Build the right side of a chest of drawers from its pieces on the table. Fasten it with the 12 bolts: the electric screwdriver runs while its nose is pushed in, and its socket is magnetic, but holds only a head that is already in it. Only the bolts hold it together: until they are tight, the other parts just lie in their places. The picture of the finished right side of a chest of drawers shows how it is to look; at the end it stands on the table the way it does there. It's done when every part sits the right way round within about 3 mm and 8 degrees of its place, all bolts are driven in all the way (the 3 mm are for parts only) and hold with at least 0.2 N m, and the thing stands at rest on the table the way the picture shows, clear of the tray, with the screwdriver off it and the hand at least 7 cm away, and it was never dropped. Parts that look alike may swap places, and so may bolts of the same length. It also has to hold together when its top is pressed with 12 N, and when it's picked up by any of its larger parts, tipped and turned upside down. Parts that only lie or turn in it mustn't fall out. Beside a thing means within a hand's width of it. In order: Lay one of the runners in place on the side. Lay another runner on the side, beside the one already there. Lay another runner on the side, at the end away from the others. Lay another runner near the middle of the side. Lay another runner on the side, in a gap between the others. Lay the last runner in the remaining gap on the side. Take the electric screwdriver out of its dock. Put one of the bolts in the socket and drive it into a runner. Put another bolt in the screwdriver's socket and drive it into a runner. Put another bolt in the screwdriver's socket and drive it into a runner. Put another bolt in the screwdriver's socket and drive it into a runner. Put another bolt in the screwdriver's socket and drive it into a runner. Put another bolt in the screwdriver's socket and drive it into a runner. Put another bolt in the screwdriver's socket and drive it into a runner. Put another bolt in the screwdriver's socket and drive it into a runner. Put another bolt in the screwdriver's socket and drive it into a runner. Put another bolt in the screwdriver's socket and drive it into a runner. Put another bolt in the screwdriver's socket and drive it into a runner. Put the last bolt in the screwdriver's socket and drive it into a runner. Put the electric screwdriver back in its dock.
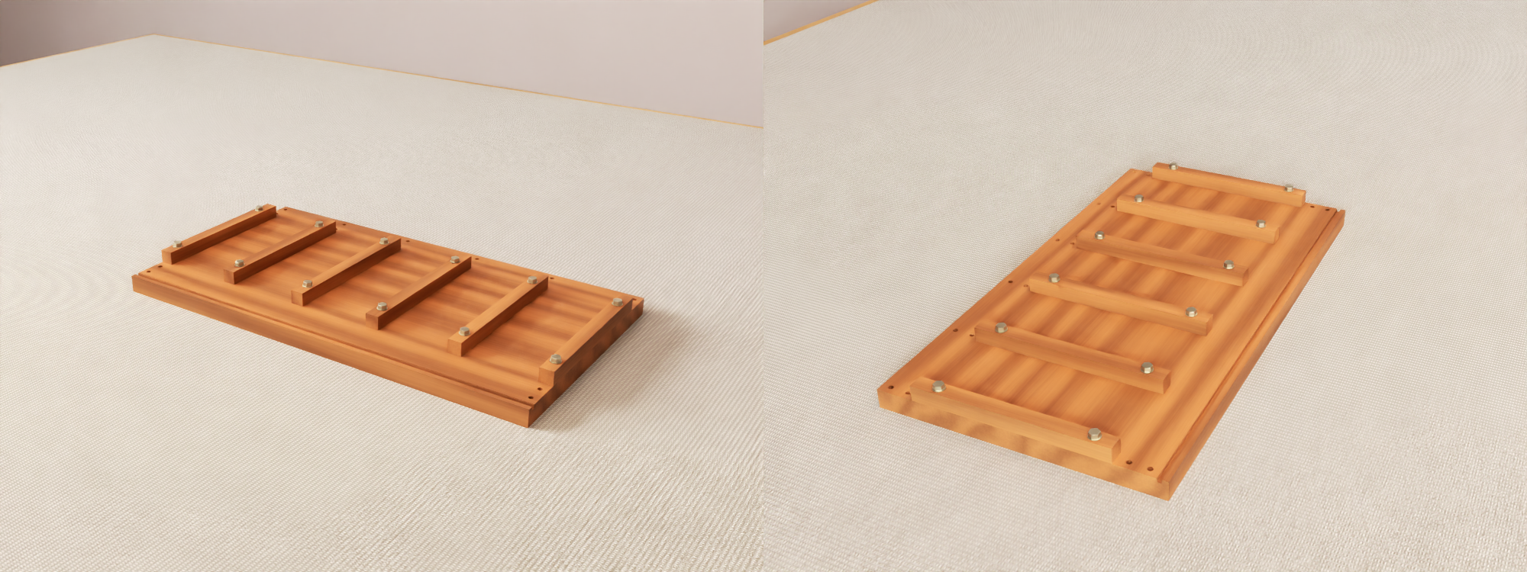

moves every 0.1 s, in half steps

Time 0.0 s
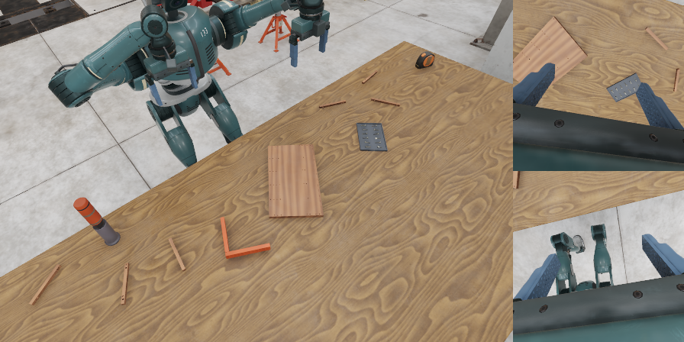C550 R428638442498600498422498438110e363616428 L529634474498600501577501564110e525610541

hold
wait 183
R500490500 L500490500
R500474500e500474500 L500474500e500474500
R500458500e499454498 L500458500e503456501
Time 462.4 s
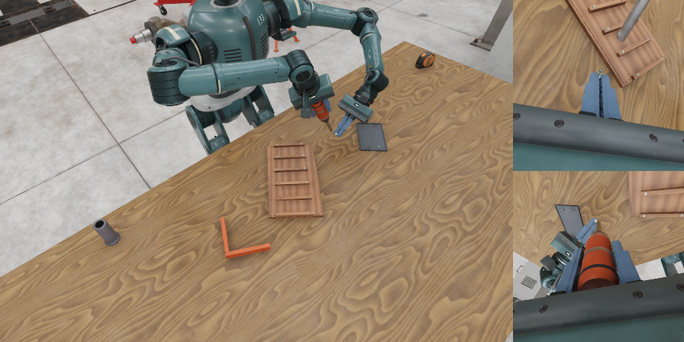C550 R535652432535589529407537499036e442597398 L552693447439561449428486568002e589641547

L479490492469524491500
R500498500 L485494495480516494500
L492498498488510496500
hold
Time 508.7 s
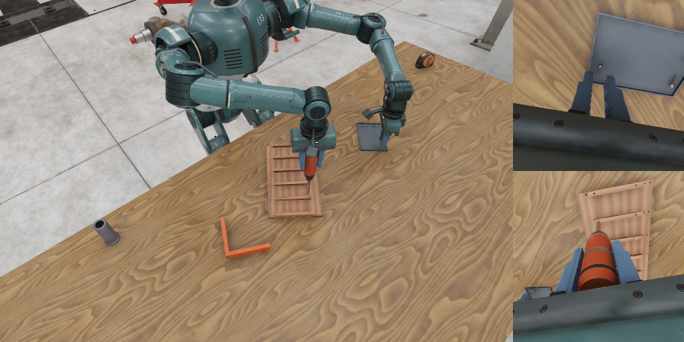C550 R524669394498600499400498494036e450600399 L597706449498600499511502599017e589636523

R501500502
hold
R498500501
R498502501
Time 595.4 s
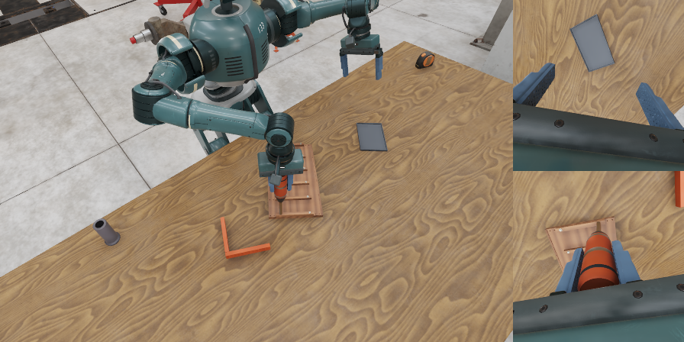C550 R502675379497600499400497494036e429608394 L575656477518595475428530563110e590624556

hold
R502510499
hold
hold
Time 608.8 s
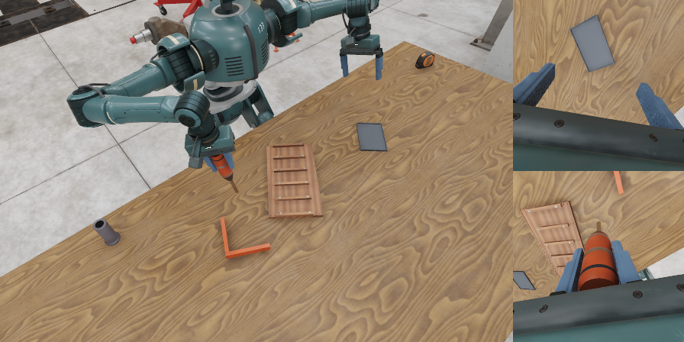C550 R462654385510599508401511494036e386614403 L575656477518595475428530563110e590624556

R422464541487500517500
R431470540489500516500
R450478530492500514500e475502517
R469486519496500509500
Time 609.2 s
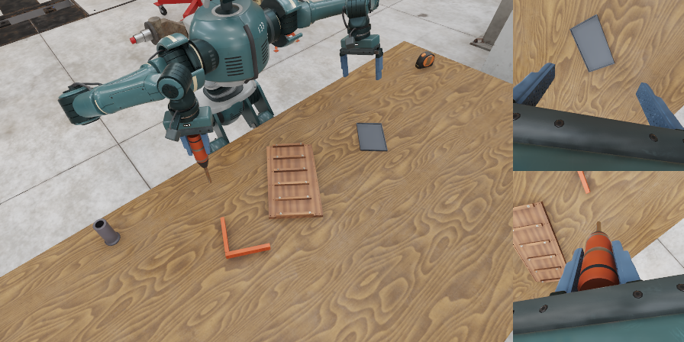C550 R448648393500600500400500494036e377616409 L575656477518595475428530563110e590624556

R485494509
hold
hold
hold
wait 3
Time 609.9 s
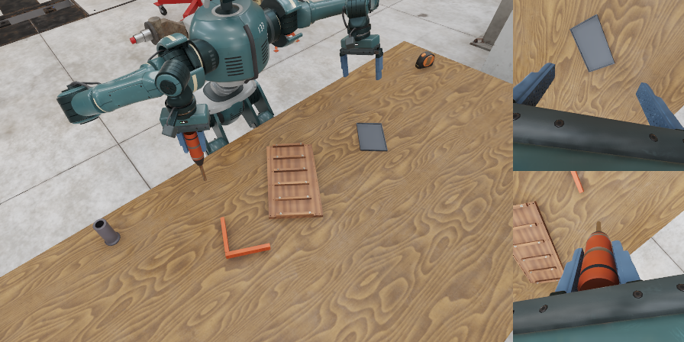C550 R446647394498600499400498494036e377616409 L575656477518595475428530563110e590624556

B499497500
B497492500
R497498499 B496488500
B495485500
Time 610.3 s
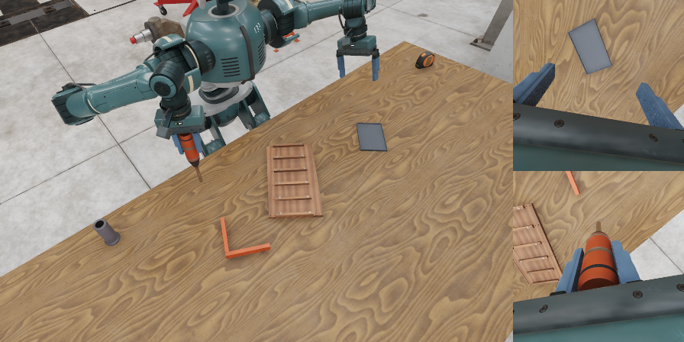C550 R442647393498600499400497494036e374616408 L572656475518595475428530563110e587624555

B494481499
B492477499
B491474500
B490471500
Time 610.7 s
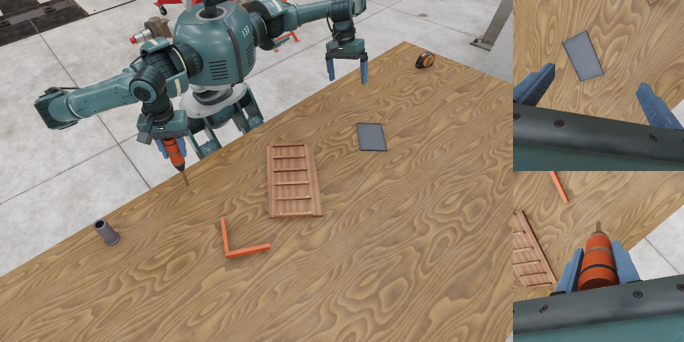C550 R432647389498600499400497494036e364616405 L561656472518595475428530563110e578624551

B490469499
B489467499
B488465500
B488463500
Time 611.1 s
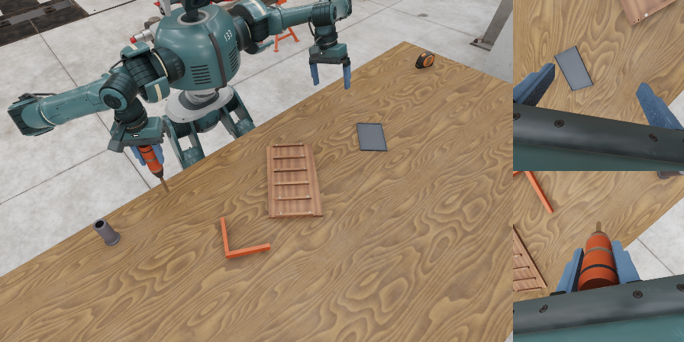C550 R419647384497600499400497494036e350616400 L549656467518595475428530563110e564624546

B487462499
B487462499
B487462499
B488462500
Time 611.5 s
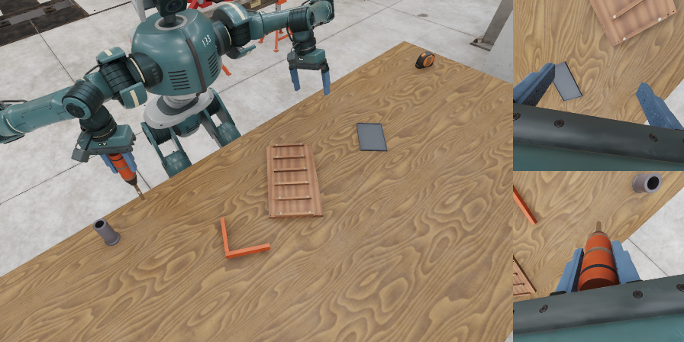C550 R400647378498600499400497495036e333616394 L530656460518595475429530563110e547624540

B488463500
B488464499
B488466499
B489468499
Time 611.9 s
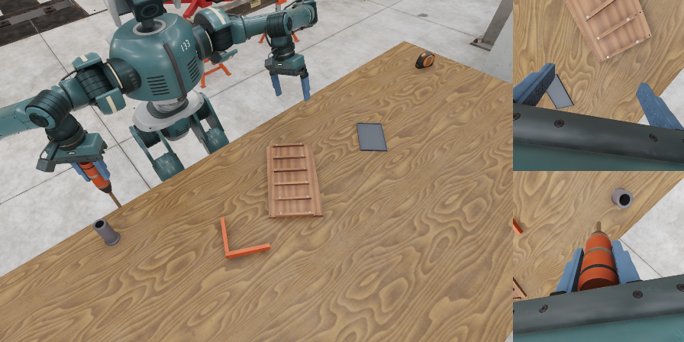C550 R384647372498600499400498495036e317616389 L514656454518595475429530563110e532624534

B490471500
B491473500
B492476500
B493480499
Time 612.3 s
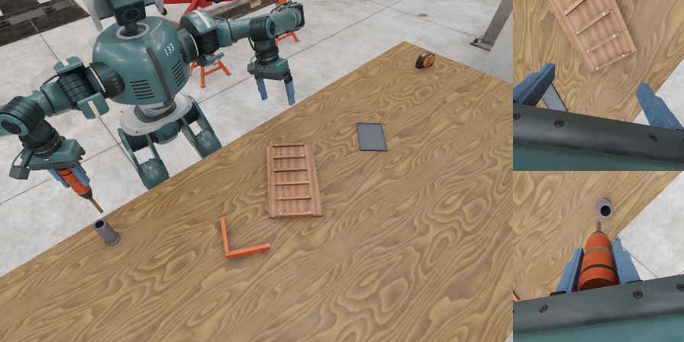C550 R373647368498600499400498495036e305616385 L503656450518595475429530564110e520624530

B495484499
B496487500
B497491500
B498495500
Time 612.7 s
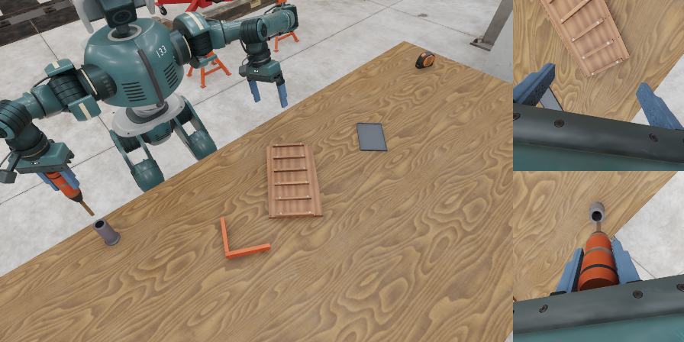C550 R368647367498600499400498495036e299616383 L498656448518595475429530564110e514624527

hold
hold
hold
hold
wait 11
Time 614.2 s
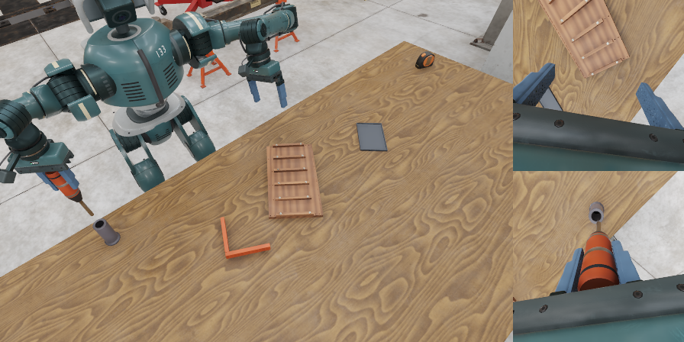C550 R368647367498600499400497495036e299616383 L498656448518595475429530564110e514624527

R500502500
R502508499
R502514496
R504520495
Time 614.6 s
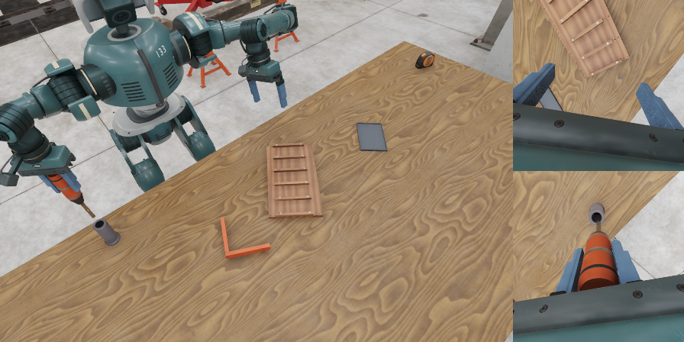C550 R368650366497600499400497495036e299617383 L498656448518595475429530564110e514624527

R506528494
R505534497
R504538500
R502540499
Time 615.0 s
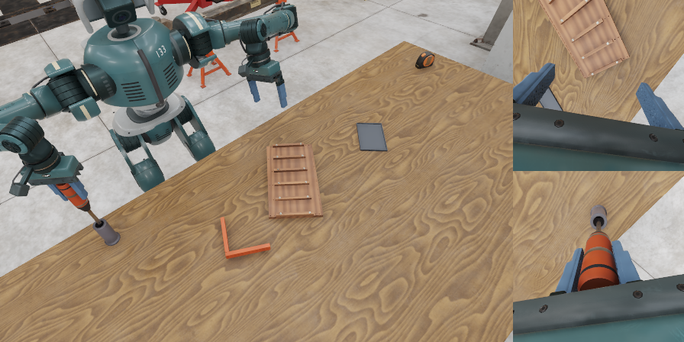C550 R369658365498600499400497495036e298619382 L498656448518595475429530564110e514624527

R500544500
R501548502
R498550501
R498548501
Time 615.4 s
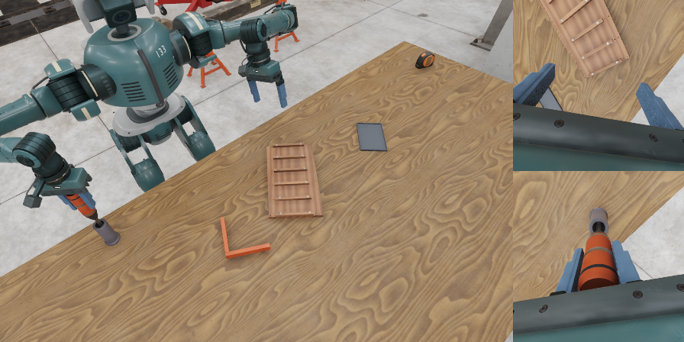C550 R369669365498600499400497495036e297622383 L498656448518595475429530564110e514624527

R500542500
R502532499
R502522499
R501516502
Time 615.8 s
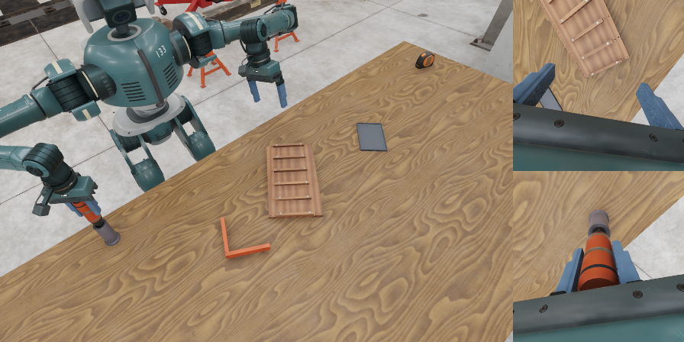C550 R369676365498600499400497495036e296624383 L498656448518595475429530564110e514624527

R500512500
R498508501
R499504503
hold
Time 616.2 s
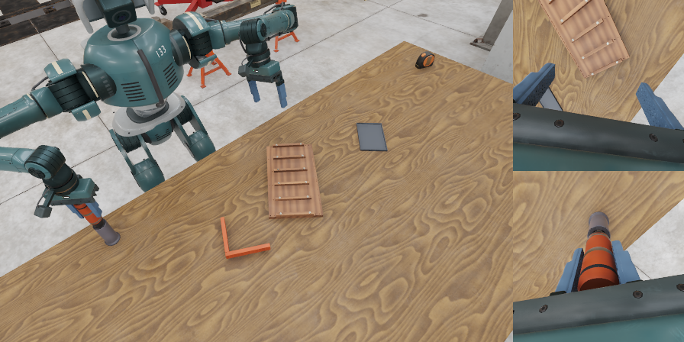C550 R369678365497600498400497495036e296624383 L498656448518595475429530564110e514624527

hold
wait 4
R500502504502500499528
hold
hold
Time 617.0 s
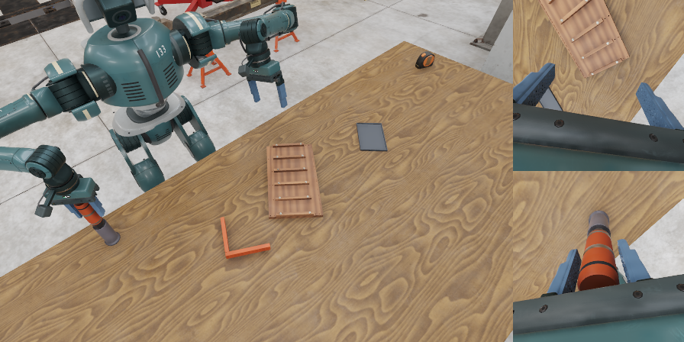C550 R369678366498600499400498495051e296624384 L498656448518595475429530564110e514624527

hold
hold
hold
R499496498500500500540
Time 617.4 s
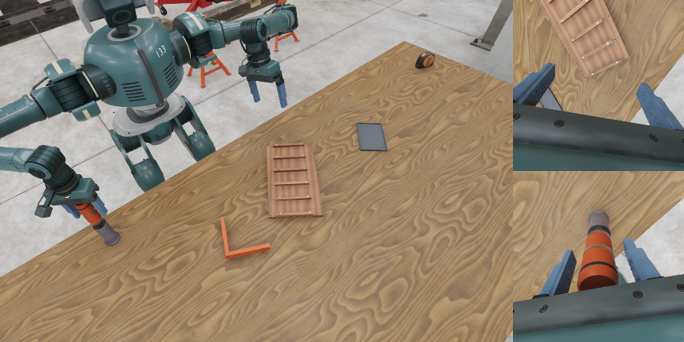C550 R369678366498600499400498495065e296624384 L498656448518595475429530564110e514624527

R499488498500500500540
R501474497500500500540
R502458496
R502444496
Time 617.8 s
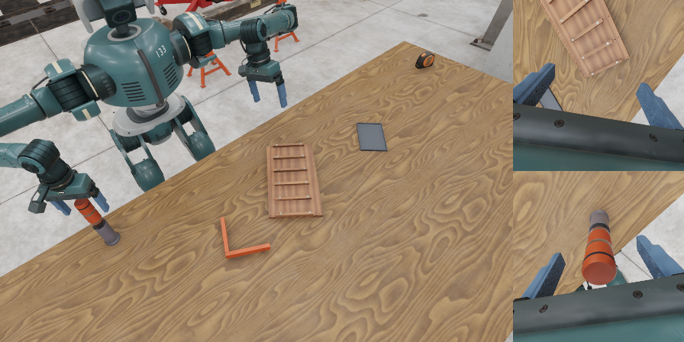C550 R369671365498600499400498495101e296623383 L498656448518595475429530564110e514624527

R503432501e509476495
R504430502
R501436502
R500452500
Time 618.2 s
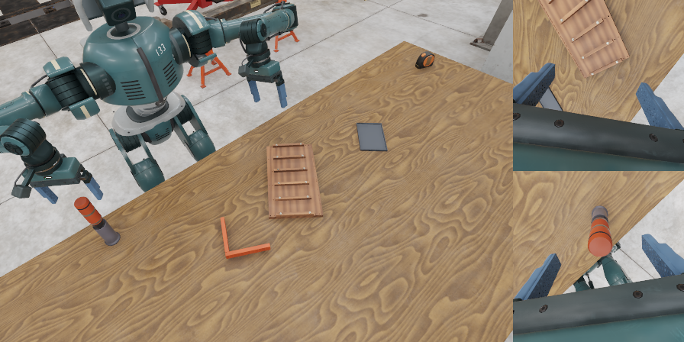C550 R370657365498600499400498495110e298619382 L498656448518595475429530564110e514623528

R500466500
R501482502
R500494500
hold
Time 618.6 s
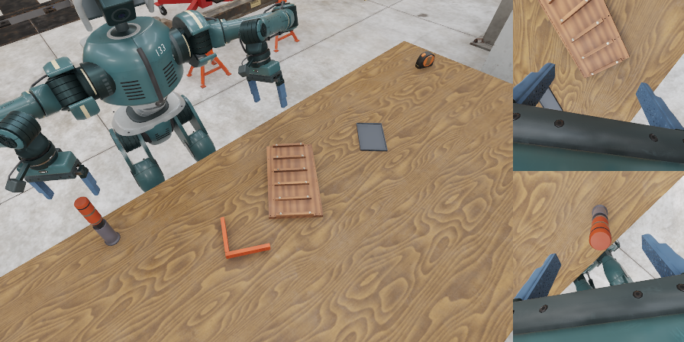C550 R370653365498600499400498495110e299617382 L498656448518595475429530564110e514623528

hold
hold
R500500500
hold
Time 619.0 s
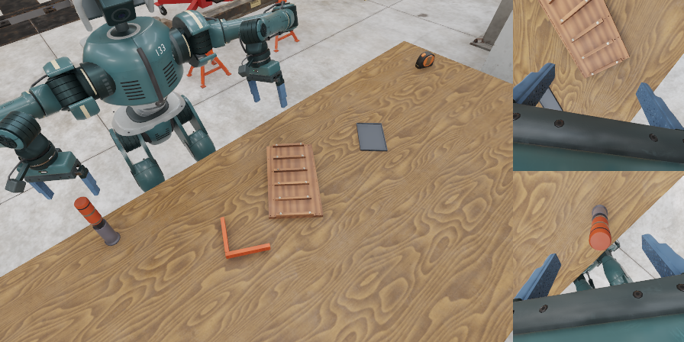C550 R370653365498600499400498495110e299617382 L498656448518595475429530564110e514623528

hold
hold
hold
hold
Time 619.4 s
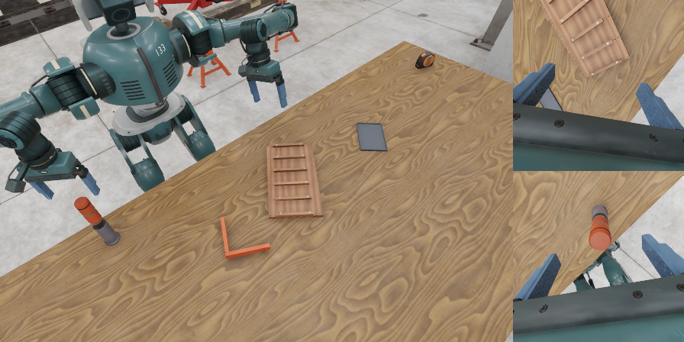C550 R370653365498600499400498495110e299617382 L498656448518595475429530564110e514623528

done
